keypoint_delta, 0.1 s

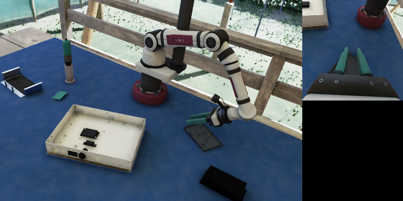R 239 723 886, -68 59 44, 52 -3 85, 27. Camera 768, 6 58 81, 100 -9 0

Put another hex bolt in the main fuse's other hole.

R522505505485492454461494455
